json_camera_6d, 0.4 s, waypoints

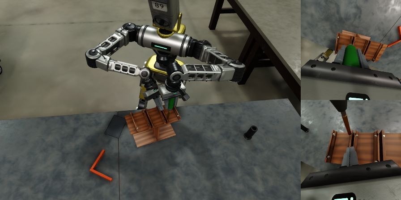R 57 44 1116, 40 90 18, -81 44 -39, 0. L 97 23 993, -1 66 75, -93 26 -24, 33. Base. Camera 1880, 3 -62 -78
{"right": {"position": [0.057, 0.044, 1.116], "rotation": [0.432, -0.011, -0.902, -0.807, 0.443, -0.391], "gripper": 0.000}, "left": {"position": [0.097, 0.023, 0.993], "rotation": [0.357, 0.707, -0.611, -0.934, 0.264, -0.241], "gripper": 0.033}, "base": [0.000, 0.000, 0.000]}

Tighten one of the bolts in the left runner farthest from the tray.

{"right": {"position": [0.057, 0.047, 1.120], "rotation": [0.434, 0.001, -0.901, -0.808, 0.444, -0.388], "gripper": 0.005}, "left": {"position": [0.096, 0.025, 0.997], "rotation": [0.357, 0.707, -0.611, -0.934, 0.264, -0.240], "gripper": 0.000}, "base": [0.000, 0.000, 0.000]}
